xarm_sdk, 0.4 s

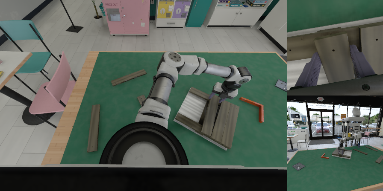R 607 -460 56, 1 -1 -100, -48 -88 0, 51. Base. Camera 239 0 674, 53 0 -85, 1 -100 0
arm.set_servo_cartesian([607.1, -459.5, 56.0, 180.0, -0.8, -28.8])
arm.set_gripper_position(393)
base.move(0.0, 0.0, 0.0)

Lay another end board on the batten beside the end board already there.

arm.set_servo_cartesian([605.1, -462.6, 48.2, 179.9, -0.8, -28.8])
arm.set_gripper_position(316)
base.move(0.0, -0.2, 0.0)
